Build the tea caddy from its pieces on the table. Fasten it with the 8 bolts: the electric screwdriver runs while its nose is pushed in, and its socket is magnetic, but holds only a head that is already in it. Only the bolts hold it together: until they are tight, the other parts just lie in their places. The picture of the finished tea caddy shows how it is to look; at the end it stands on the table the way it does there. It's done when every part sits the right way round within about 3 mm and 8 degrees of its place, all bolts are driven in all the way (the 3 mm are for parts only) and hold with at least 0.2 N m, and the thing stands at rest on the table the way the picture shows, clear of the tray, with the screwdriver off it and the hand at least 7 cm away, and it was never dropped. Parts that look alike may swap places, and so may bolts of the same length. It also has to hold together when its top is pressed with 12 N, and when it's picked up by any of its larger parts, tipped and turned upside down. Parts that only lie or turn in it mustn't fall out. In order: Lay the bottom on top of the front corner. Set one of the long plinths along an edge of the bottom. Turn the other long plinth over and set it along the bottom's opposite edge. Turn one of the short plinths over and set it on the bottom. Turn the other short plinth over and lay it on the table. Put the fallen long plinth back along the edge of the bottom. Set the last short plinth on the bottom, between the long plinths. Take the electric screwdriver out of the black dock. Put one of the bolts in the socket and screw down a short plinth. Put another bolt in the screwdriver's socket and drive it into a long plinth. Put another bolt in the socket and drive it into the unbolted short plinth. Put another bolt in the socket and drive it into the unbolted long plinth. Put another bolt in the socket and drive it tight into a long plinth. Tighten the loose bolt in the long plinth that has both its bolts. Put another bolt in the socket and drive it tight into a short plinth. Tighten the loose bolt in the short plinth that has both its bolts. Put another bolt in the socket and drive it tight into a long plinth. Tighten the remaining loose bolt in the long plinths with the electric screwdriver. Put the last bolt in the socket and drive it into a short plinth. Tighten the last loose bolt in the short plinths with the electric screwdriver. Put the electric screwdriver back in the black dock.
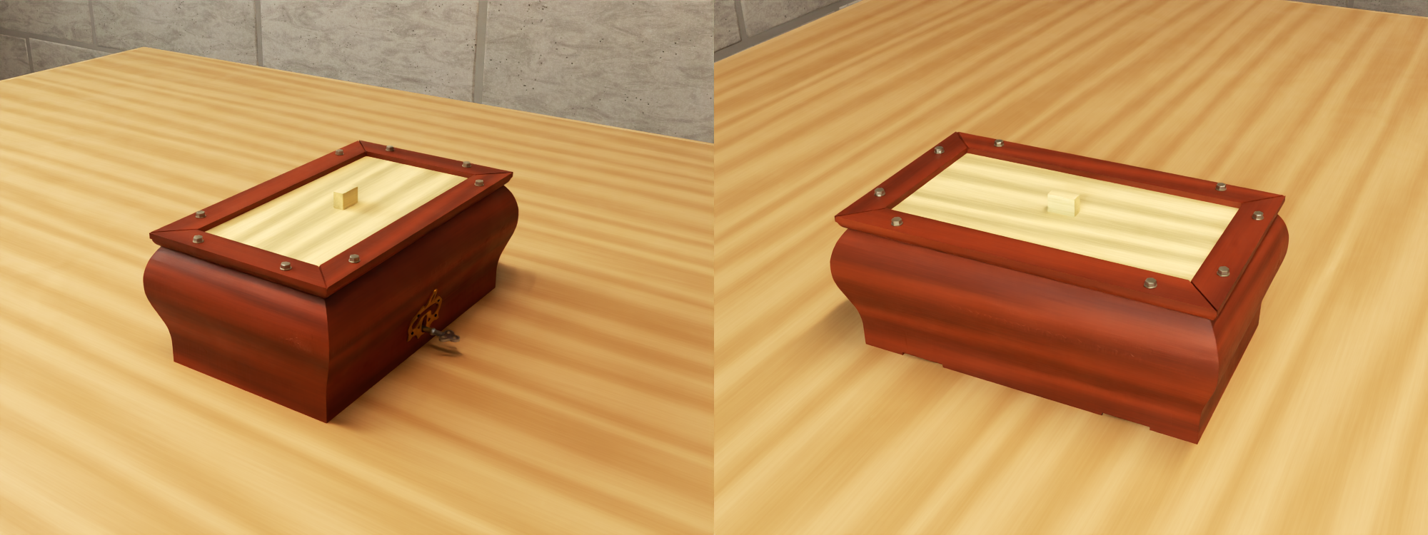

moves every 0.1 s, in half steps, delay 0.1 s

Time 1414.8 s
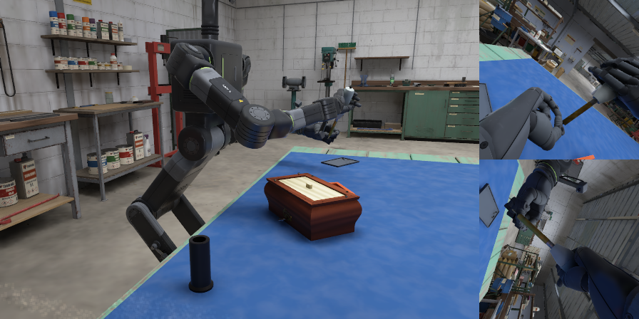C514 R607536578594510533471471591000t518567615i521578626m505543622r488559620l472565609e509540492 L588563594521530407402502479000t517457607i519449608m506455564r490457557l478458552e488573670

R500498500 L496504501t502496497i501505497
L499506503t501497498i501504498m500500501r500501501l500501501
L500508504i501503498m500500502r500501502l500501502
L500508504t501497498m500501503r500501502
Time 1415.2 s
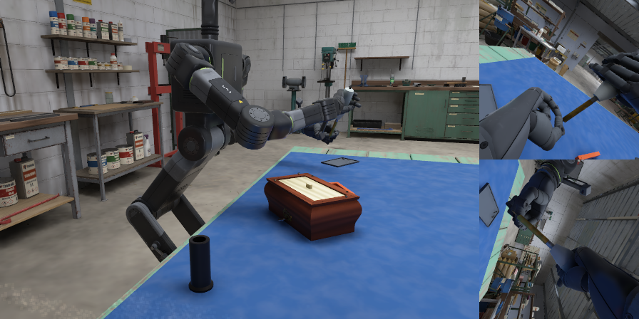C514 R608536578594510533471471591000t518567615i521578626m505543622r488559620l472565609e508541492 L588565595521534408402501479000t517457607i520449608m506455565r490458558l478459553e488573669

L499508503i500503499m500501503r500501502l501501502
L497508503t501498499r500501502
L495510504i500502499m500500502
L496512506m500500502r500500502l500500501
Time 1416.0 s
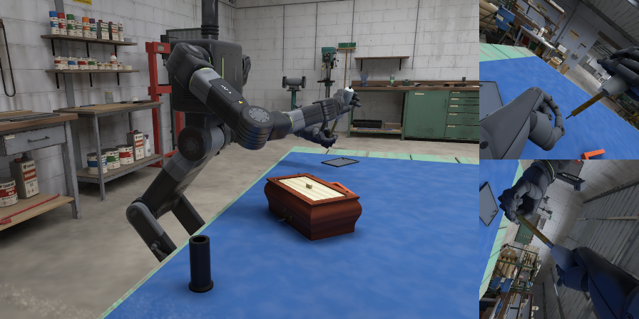C514 R608536578594509533471471591000t518567615i521578626m505543622r488559620l472565609e508541493 L587570597521534408402501479000t517458607i519449608m506457570r490459563l479460557e487571673

Lm500500501
hold
Ll500500501
hold
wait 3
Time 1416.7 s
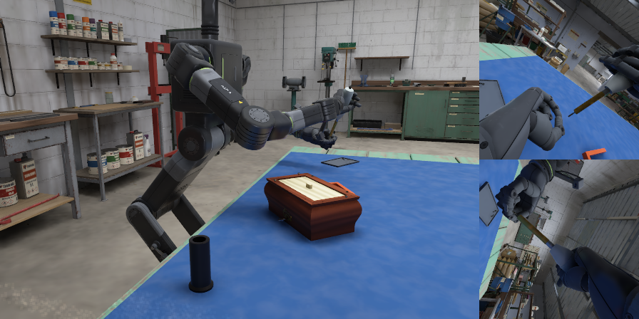C514 R608536578594509533471471591000t518566615i521578626m505543622r488559620l473565609e508541493 L587570598521534408402501478000t517458607i519449608m506457571r490459563l479460558e486571674

hold
Rl499500500
hold
Lr500500501
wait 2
Rl501500500
hold
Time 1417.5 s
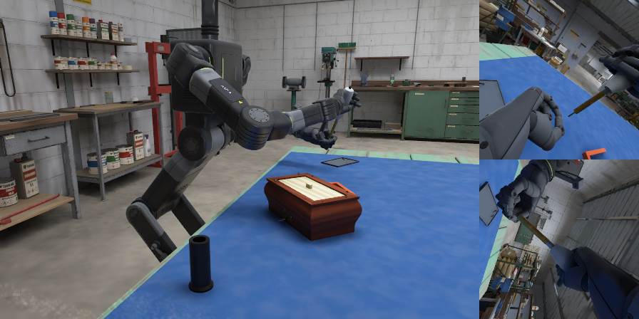C514 R608536578594509533471471591000t518566615i521578626m505543622r488559620l472565609e508541493 L587570598521534408402501478000t517458607i519449608m506457571r490459564l479460558e486571674

hold
hold
hold
hold
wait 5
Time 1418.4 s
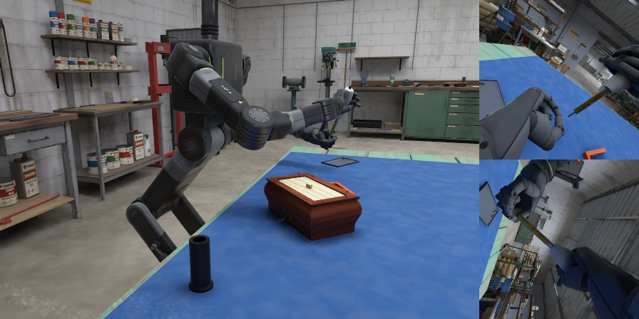C514 R608536578594509533471471591000t518566615i521578626m505543622r488559620l472565609e508541493 L587570598521534408402501478000t517458607i519449608m506457571r490459564l479460558e486571674

hold
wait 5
Rt500518488
Ri501495500
hold
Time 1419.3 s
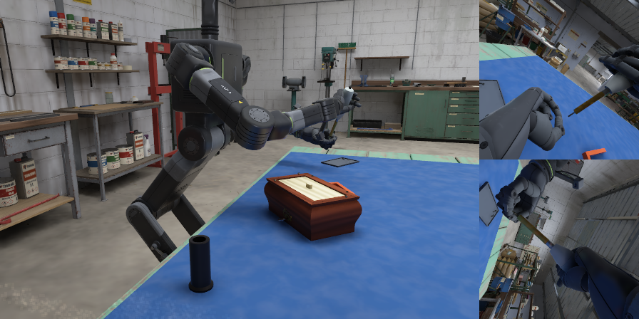C514 R608536578594509533471471591000t518566615i521578626m505543622r488559620l472565609e508541493 L587570598521534408402501478000t517458607i519449608m506457571r490459564l479460558e486571674

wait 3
Rt501519488
Rl499500500
Ri500496500
Rt501520486
hold
Ri500494500l501500500
Rt501518488l501499500
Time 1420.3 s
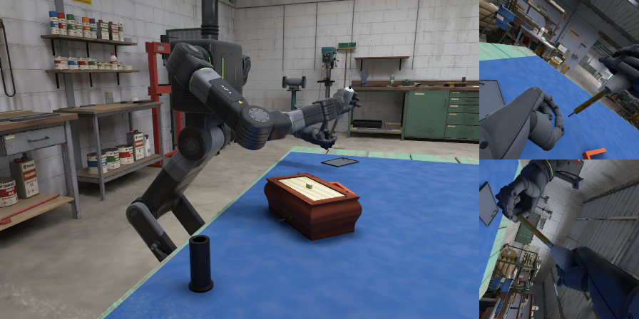C514 R608536578594509533471471591000t518567615i521578626m505543622r488559620l472566609e508541493 L587570598521534408402501478000t517458607i519449608m506457571r490459564l479460558e486571674

R499494496
R495488493i500495500l501500500
R491478482
R485472467
R480468448 L500494500504504500500t501499499i500501499m500500501
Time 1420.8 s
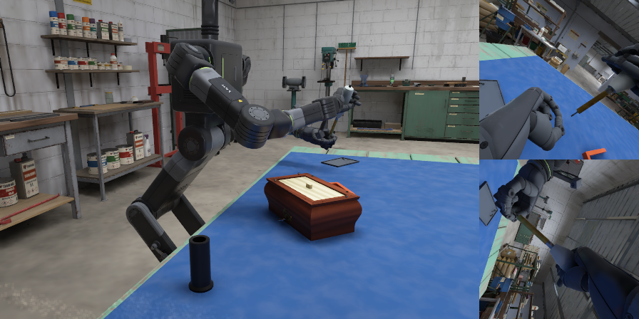C514 R607533575594509533471471591000t518566615i521578626m505543622r488559620l473566609e507539489 L587570598521534408402501478000t517458607i519449608m506457571r490459564l479460558e486571674

R474466433 L503486503511510500500t501503499i500497499m500500502r500501501l500500501
R472466421500502500500l499500500 L506474510520516501500t501506500i499493500m500500502r500500502
R470470417502502499500 L508466516529524504500t500507500i499493500m500500502r500500502l500501502
R472474421 L510458520536530503500t500505500
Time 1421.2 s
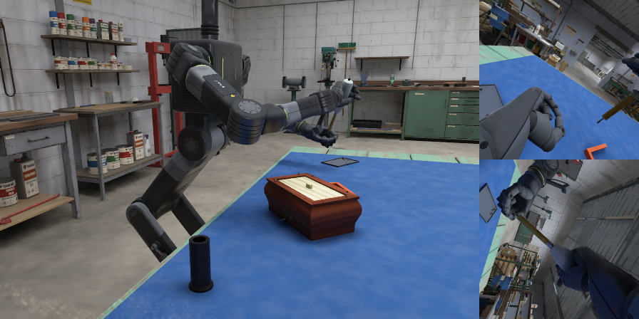C514 R601527562594509532472471591000t518566615i521578626m505543622r488559620l472566609e499535479 L587567599513543411401502487000t518462606i519444607m507457573r490459565l479460559e496568682

R473476429 L510454522537534501500
R479478444500500500500l501500500 L512452521538534498500
R484484463 L512454521537534496500
R491490478 L514454520536534495500
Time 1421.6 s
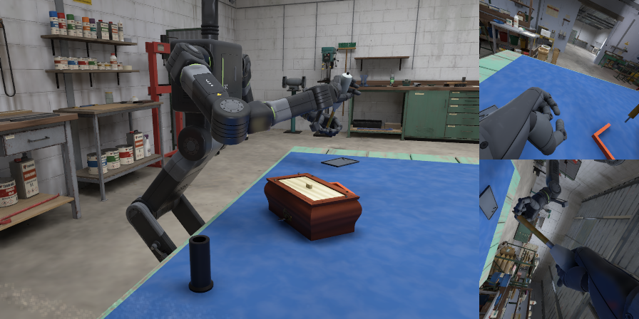C514 R597523549594508532472470591000t518566615i521578626m505543622r488559620l472566609e491534473 L589559603494565424401502510001t518465606i518441608m507457574r490459566l479461560e517553697

Rt502519488 L514456520536534493500
L511460517531528492500
L507468512525522493500
Rt502521486 L502478506516514496500
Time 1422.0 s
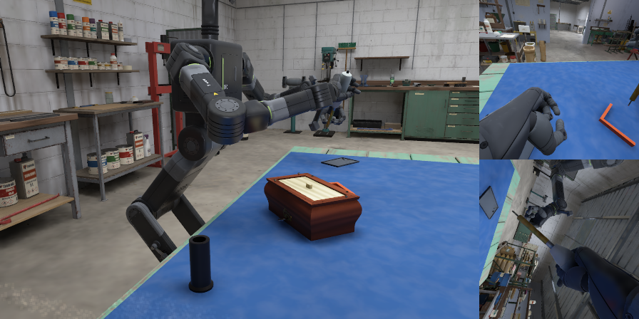C514 R596522547594508532472471591000t518565617i521578626m505543622r488559620l472566609e490534472 L592552606483581444405502532001t518465606i518441608m507457574r490459566l479461560e531540701

hold
L497496499502502499500
hold
hold
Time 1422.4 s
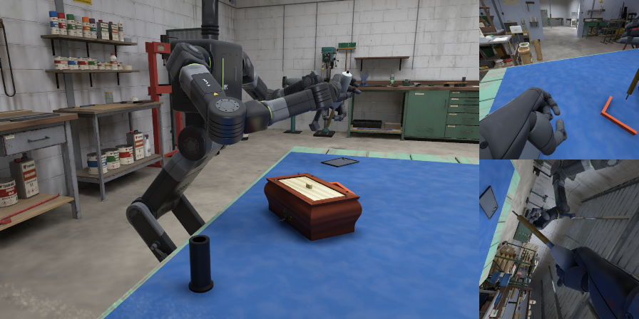C514 R596522547594508532472471591000t518565616i521578626m505543622r488559620l472566609e490534472 L592550607481584449407501536001t518465606i518441608m507457574r490459566l479461560e533539701

hold
hold
hold
B499494500
B496482500
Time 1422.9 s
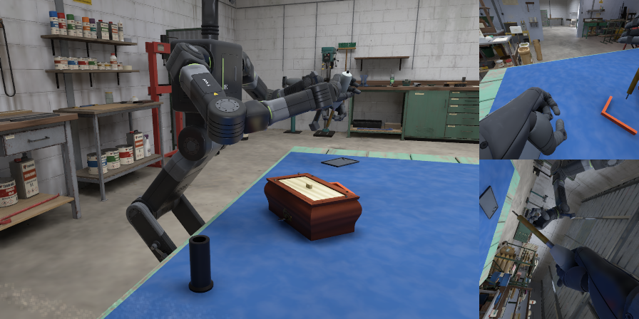C514 R596522547594508532472471591000t518565616i521578626m505543622r488559620l472566609e490534472 L592550607481584449407501536001t518465606i518441608m507457574r490459566l479461560e533539700

B493468501
L490492491 B491456501
B490447501
B488442501
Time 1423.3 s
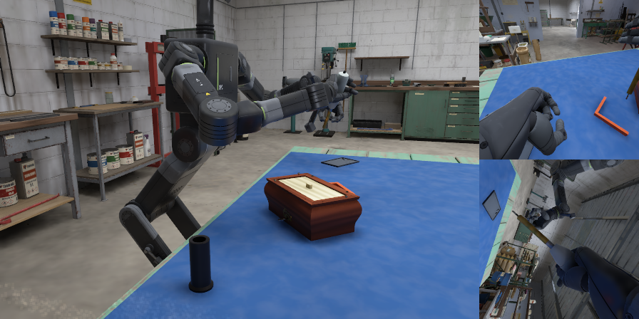C514 R588522534594508532472471591000t518565616i521578626m505543622r488559620l472566609e480534456 L584550594482584449407501536001t518465606i518441608m507457574r490459566l479461560e523539685

B488442501
B489445501
B491454501
B493465501
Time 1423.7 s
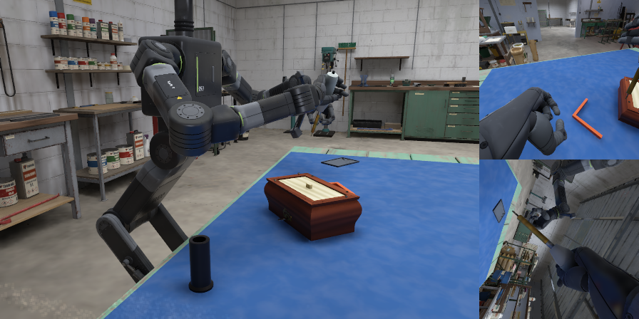C514 R574522513594507532471470591000t518565616i521578626m505543622r488559620l472566609e468534437 L570550573482584449407501536001t518465606i518441608m507457574r490459566l479461560e510539666

B496479501
hold
hold
hold
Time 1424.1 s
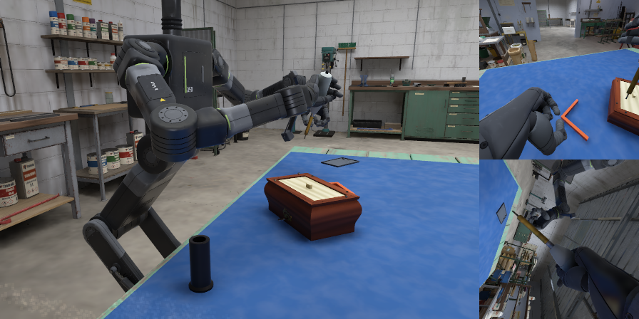C514 R570522506594507533471470591000t518565616i521578626m505543622r488559620l472566609e466533432 L566550567482584449407501536001t518465606i518441608m507457574r490459566l479461560e506539661

hold
hold
hold
hold
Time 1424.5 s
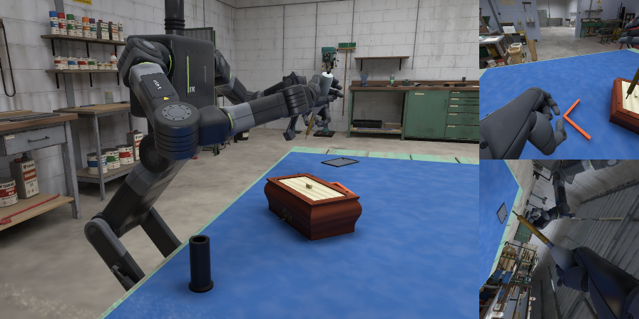C514 R571522507594508533471471591000t518565616i521578626m505543622r488559620l472566609e465534432 L566550568482584449407501535001t518465606i518441608m507457574r490459566l479461560e507539661

Ri499495500
hold
hold
Rl499500500
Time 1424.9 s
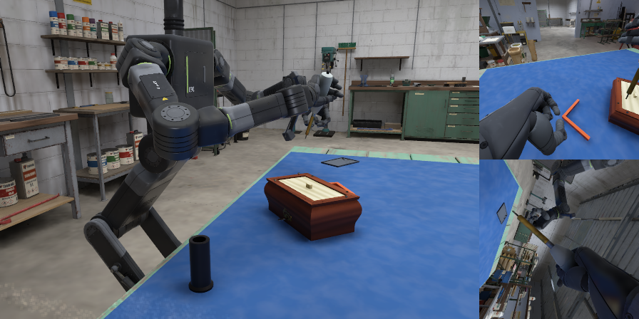C514 R571522507594508533471471591000t518565616i520578626m505543622r488559620l472566609e466534432 L566550568482584449407501536001t518465606i518441608m507457574r490459566l479461560e507539661

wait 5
Rl501499500
hold
hold
Ri501495500
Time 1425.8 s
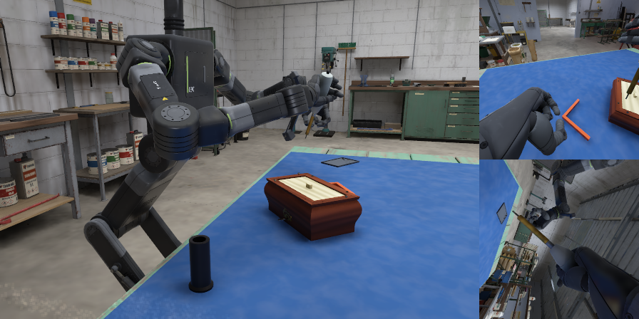C514 R571522507594508533471471591000t518565616i521578626m505543622r488559620l472565609e466534432 L566550568482584449407501536001t518465606i518441608m507457574r490459566l479461560e507539661

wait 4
R495498498 L497500497
R486500497496500500500 L492504490
R474504495490502497500 L485514478498500501500
R459508492483502494500 L476528464496500501500
